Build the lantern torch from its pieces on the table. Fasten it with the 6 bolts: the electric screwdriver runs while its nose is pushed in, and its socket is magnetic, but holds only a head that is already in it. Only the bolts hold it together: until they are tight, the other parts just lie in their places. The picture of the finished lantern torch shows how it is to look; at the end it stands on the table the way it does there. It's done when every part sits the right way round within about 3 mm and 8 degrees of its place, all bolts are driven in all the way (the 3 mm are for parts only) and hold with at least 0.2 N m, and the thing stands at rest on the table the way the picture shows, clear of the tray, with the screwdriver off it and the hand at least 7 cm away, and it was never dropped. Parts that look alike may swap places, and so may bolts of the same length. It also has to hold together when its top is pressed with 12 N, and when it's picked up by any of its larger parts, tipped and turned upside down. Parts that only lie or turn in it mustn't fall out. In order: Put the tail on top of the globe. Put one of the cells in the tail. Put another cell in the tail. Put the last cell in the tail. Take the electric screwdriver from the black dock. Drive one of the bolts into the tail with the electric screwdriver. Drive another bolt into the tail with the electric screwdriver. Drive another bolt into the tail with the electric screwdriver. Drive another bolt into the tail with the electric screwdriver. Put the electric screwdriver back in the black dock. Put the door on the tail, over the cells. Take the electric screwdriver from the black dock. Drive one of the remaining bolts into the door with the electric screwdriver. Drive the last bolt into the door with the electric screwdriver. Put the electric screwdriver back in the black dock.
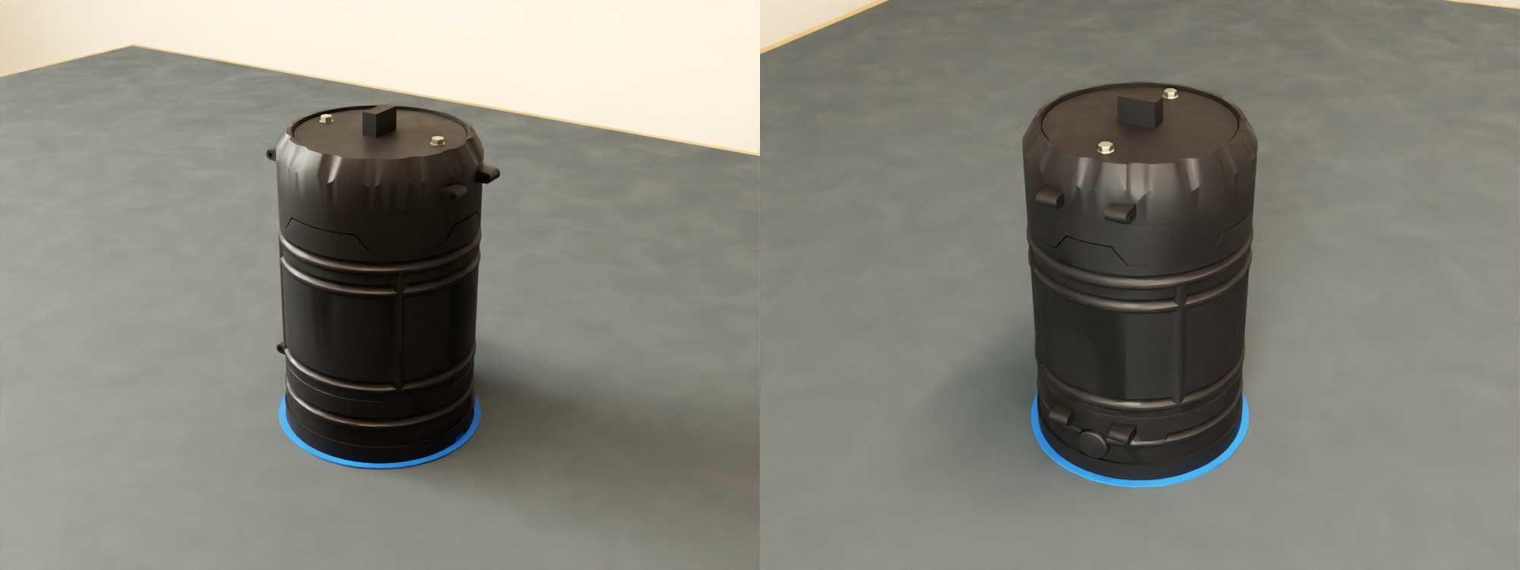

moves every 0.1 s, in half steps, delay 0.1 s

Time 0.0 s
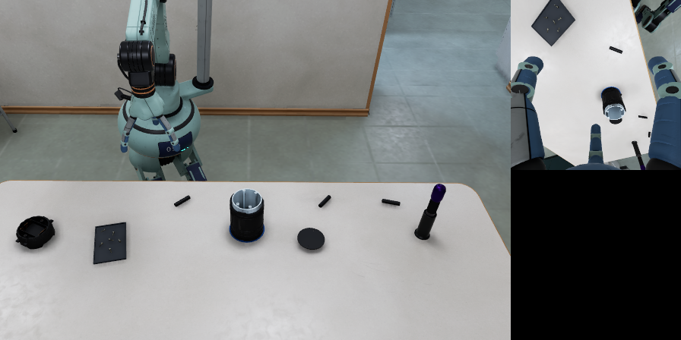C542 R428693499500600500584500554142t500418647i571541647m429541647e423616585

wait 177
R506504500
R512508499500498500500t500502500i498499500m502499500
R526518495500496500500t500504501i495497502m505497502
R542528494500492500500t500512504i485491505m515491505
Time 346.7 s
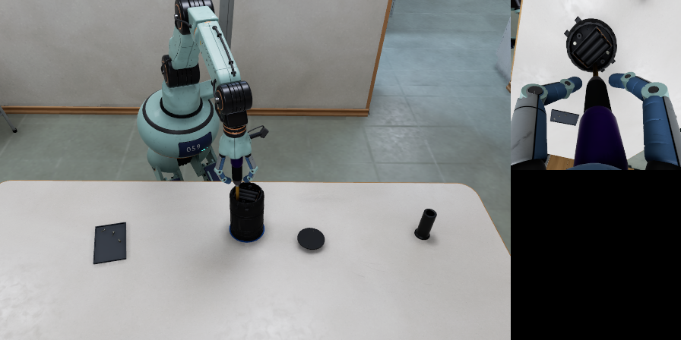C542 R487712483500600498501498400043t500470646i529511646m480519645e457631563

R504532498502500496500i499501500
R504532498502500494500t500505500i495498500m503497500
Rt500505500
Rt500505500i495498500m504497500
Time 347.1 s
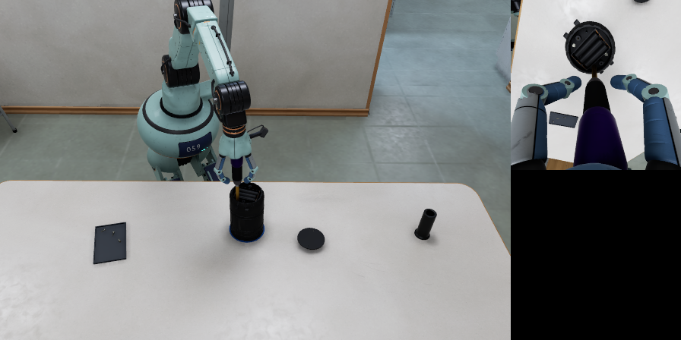C542 R488712483503600497501497400045t500470647i527515647m474516647e456630563

Rt500505500i495498500m504497500
Rt500505500i495497500m504497500
Rt500505500i495497500m504497500
Rt500503500i495497500m504498500
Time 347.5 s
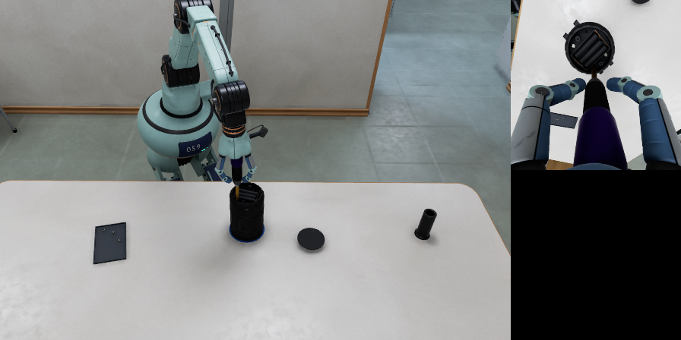C542 R488712483503600497501497400034t500476647i522513647m478513647e456630563

Rt500500499i495497500m504498500
R500532498t500500499i499499499m504498500
Rm502499500
Rt500514495i484491491m514492492
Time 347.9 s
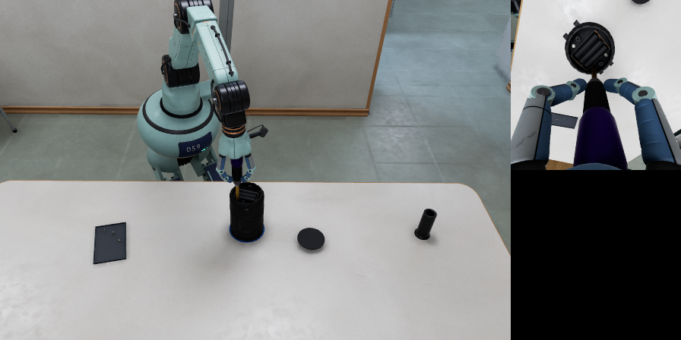C542 R488712483503600497501497400027t500477647i518510648m482510647e456630563

Rt500526487i469482479m528484480
Rt500535479i460477465m538478466
hold
Ri461477466
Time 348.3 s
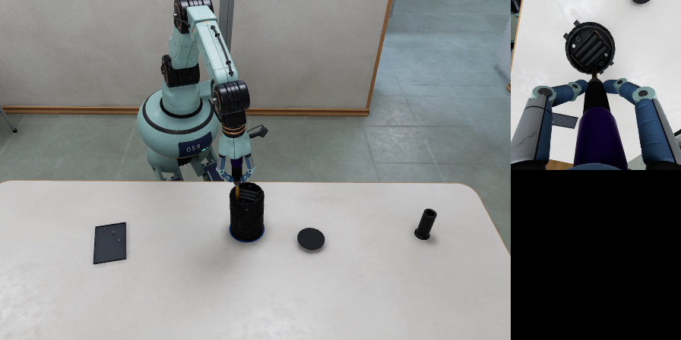C542 R488712483503600497501497400022t500480646i517510646m484509646e456630563

Rt500532479
hold
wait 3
R500518498
R500466498
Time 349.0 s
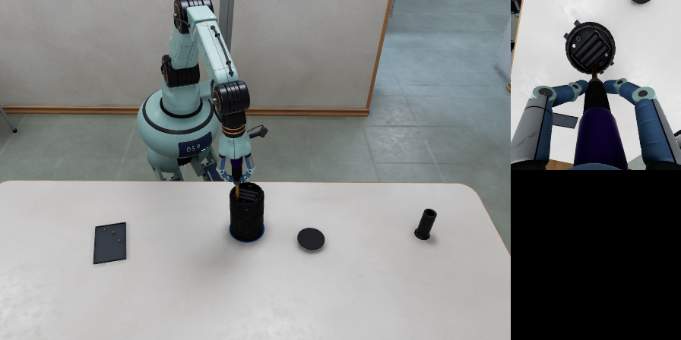C542 R487712483503600498502498400022t500480646i516510646m485509646e456630563

R500418498
R498428502
R498470504
hold
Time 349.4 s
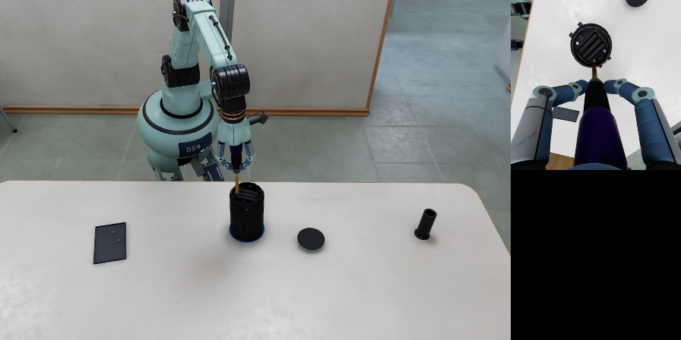C542 R487700483503600498501498400022t500480646i516510646m484509646e455629565

hold
hold
R500498500
hold
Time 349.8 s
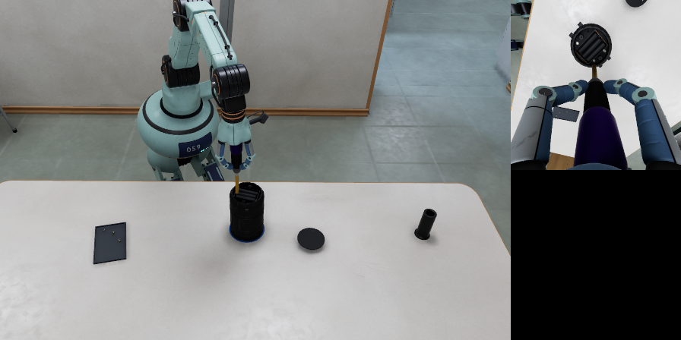C542 R487700483503600498501498400022t500480646i516510646m484509646e455629565

hold
hold
hold
Rm537479467
hold
hold
hold
hold
hold
hold
hold
hold
hold
hold
hold
hold
hold
hold
hold
hold
hold
Ri462476465
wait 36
R494496500
R486494501500502500500
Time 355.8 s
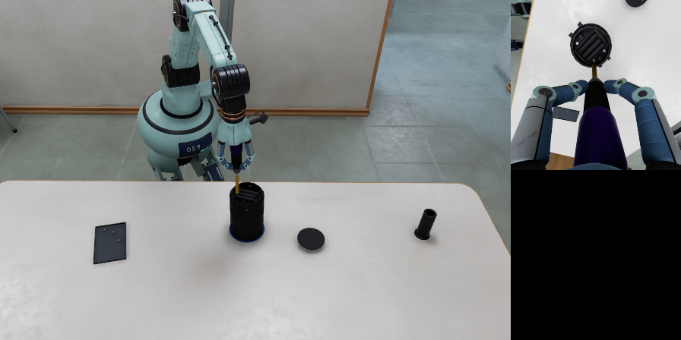C542 R487700483503600498501498400022t500480646i516510646m485509646e455629565

R474494503500510500500
R460492502500522500500
R450496502500534500500
R444504501502544500500
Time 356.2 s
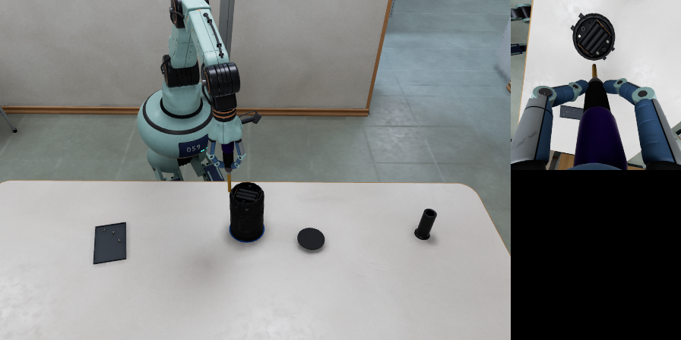C542 R480699483503600498490498401022t500480646i516510646m485509646e453627566

R438510503504554502500
R434514503502558502500
R430518503502560502500
R428522500502558500500m537480468
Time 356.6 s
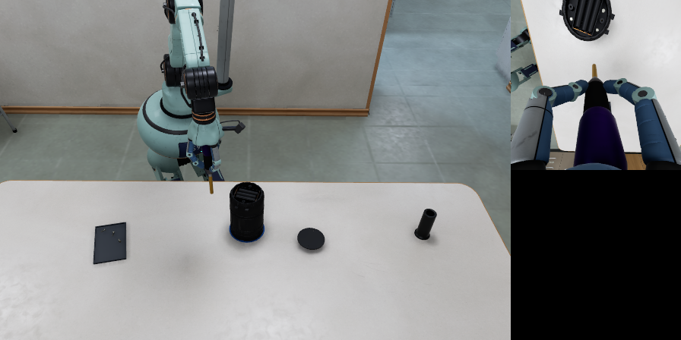C542 R467702483502600499451500413022t500480646i516510646m485509646e449625568

R426526500502558500500
R424530502502560502500
R424534504500560502500
R424536504500558502500
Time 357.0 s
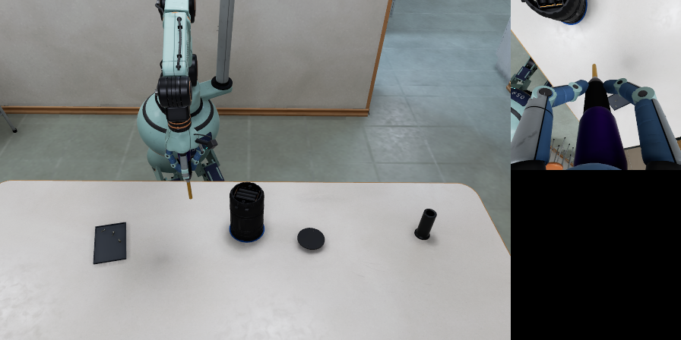C542 R450709484501600500418501443022t500480646i516510646m485510646e444625568

R420536504502558502500
R418538504502558502500
R416540504500558502500
R414542504500560502500
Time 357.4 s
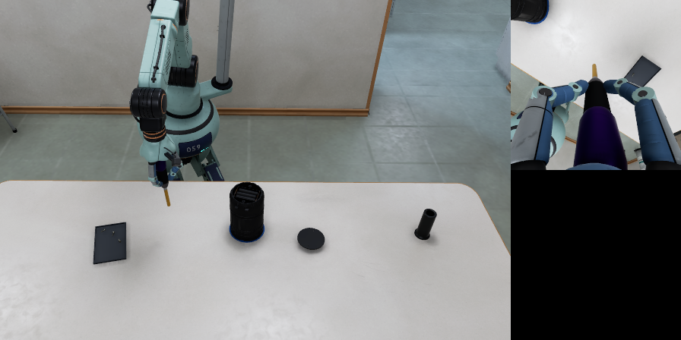C542 R432718484501600500401501485022t500480646i517510646m485510646e440625566

R418542506500560504500
R420542508500560504500m536479468
R426538506500558502500
R426538504500560502500
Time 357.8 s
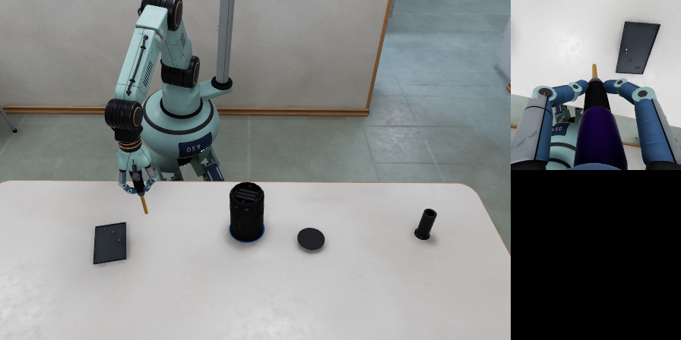C542 R415727486499600500404499530022t500480646i516510646m485510646e434627563

R430538503500560504500
R436534503500558504500
R440530503500558504500
R444528503498558502500
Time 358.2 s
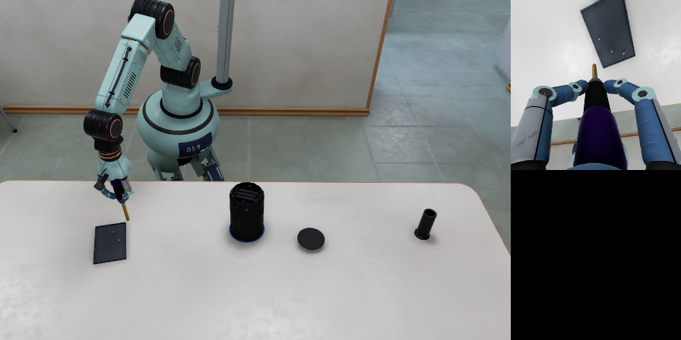C542 R399735486498600501427498569022t500480646i516510646m485509646e427631558

R448526505498558502500
R454522504498556504500
R460518504500550504500
R468512502500540502500
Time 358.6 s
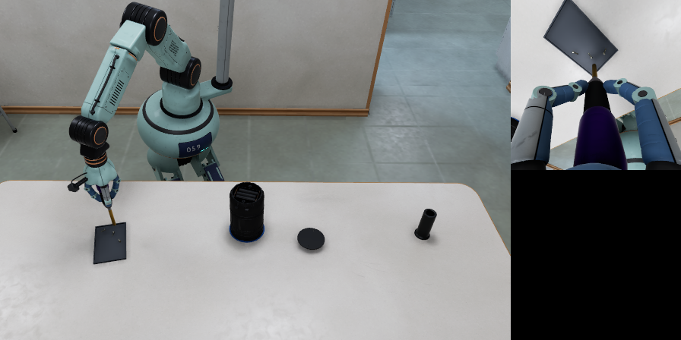C542 R389741487497600501458498591022t500480646i516510646m485509646e422634555

R476506501500528502500
R486502499500518502500
R494500500
R498500500498502500500
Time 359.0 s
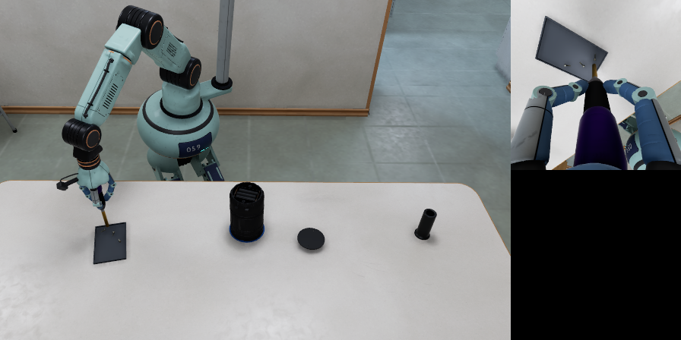C542 R384743487497600502481497598022t500480646i516510646m485509646e419636553

hold
R502498502500500500500
hold
R500498500
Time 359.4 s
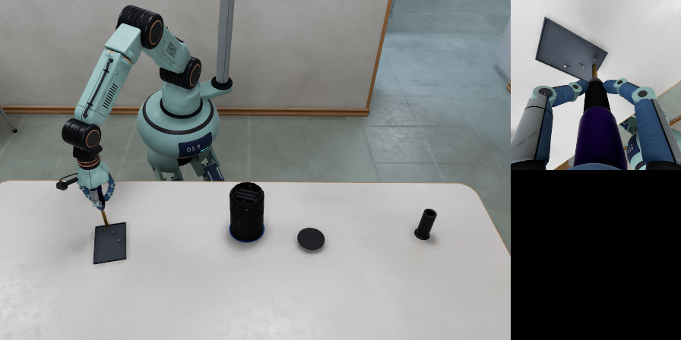C542 R384743487497600501482498598022t500480646i516510646m485509646e419636553

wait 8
Ri461476464
Rt500532480
hold
hold
hold
hold
hold
R496498498
R490500494
R488504491
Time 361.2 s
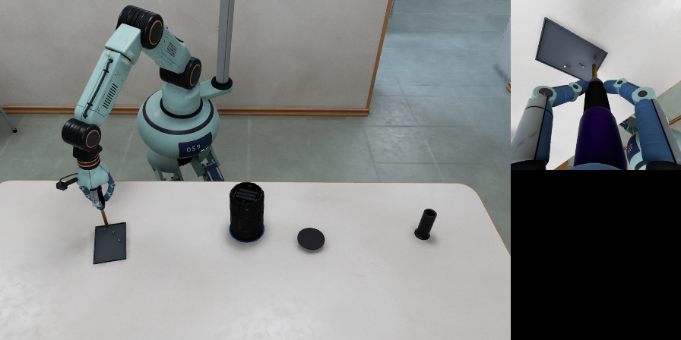C542 R383743487497600501481498598022t500480646i516510646m485509646e419636553

R490508494
R494508496
R498508498
R500506500500488500500
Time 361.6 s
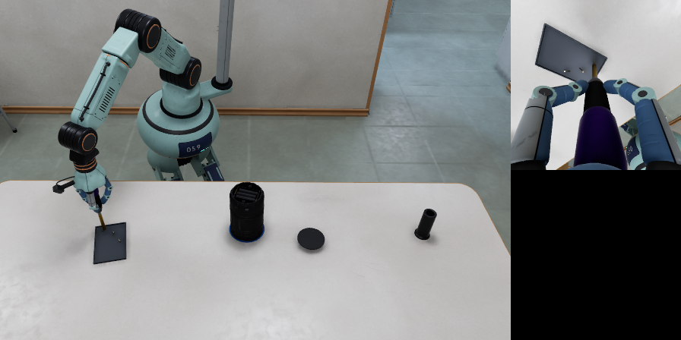C542 R381745486497600502481498598022t500480646i516510646m485509646e417638552

R500502502500470500500
R500502502500454500500
R500502502500442500500
R500502502500436500500i462475464
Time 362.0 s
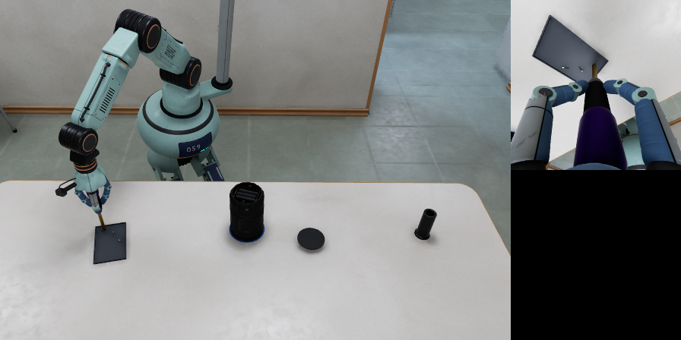C542 R381745486496600501462498592022t500480646i516510646m485509646e417638552

R500502502500434500500
R498502502500432500500
R498502500500434500500
R498502500500434500500
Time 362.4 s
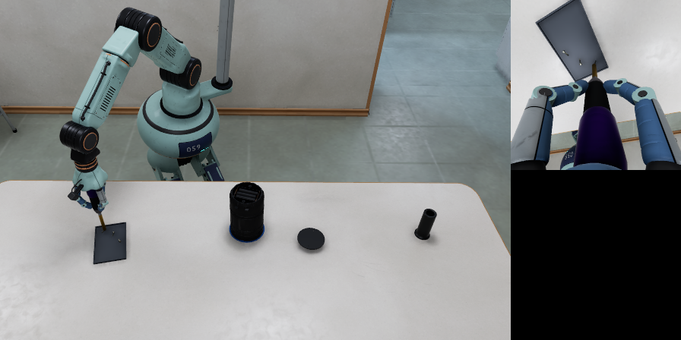C542 R381745486496600499422498563022t500480646i516510646m485509646e418637553

R498500500500434500500
R500500500500436500500
R500500500500434500500
R498500500500434500500
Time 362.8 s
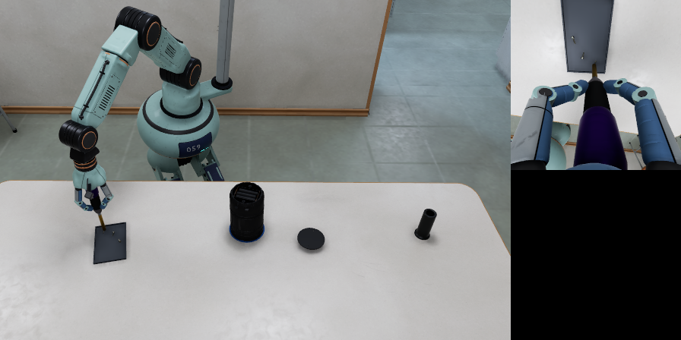C542 R381745486497600497403498524022t500480646i516510646m485509646e417637553

R498502500500434500500
R500502500500440500500
R500500500500450500500
R500500498502466500500
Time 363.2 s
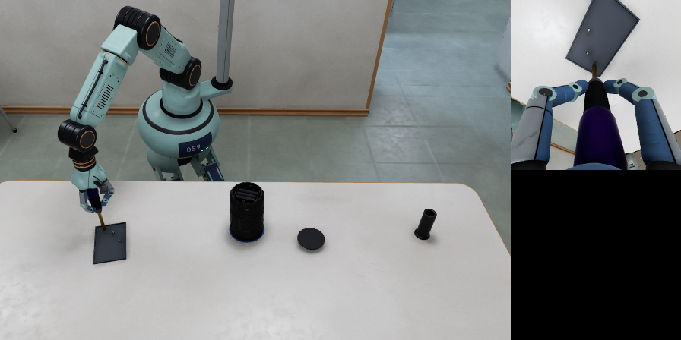C542 R381745486499600496404498471022t500480646i516510646m485509646e417636553

hold
R500500500500498500500
hold
hold
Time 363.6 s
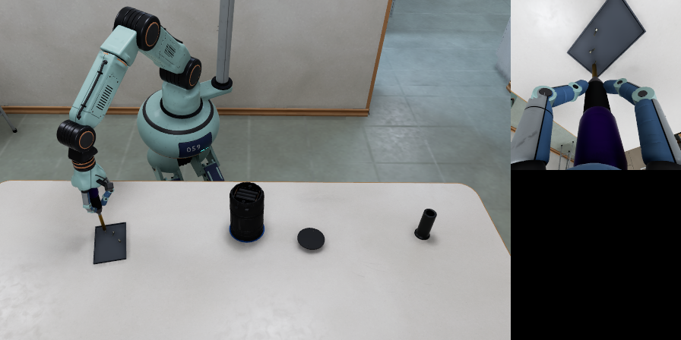C542 R381745486499600496410498457022t500480646i516510646m485509646e417637553

hold
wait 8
R498500500
R498498500
R500498496
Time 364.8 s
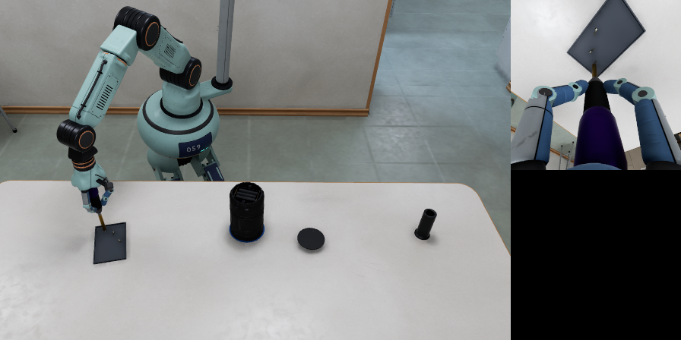C542 R381745486499600496410498457022t500480646i516510646m485509646e417637553

R506498492
R511498488
R515498485
R519498479
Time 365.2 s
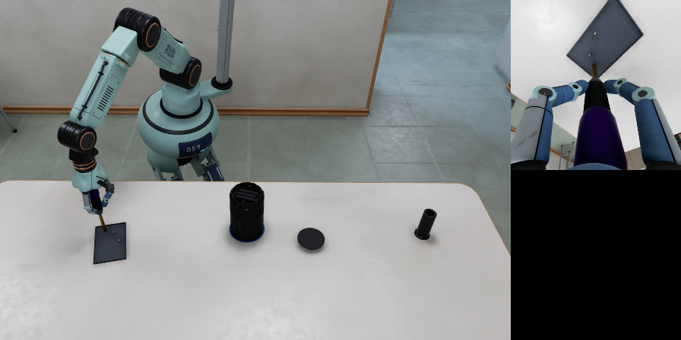C542 R382745484499600496410498457022t500480646i516510646m485509646e417637552

R521498475
R521500473
R521500473
R521500473
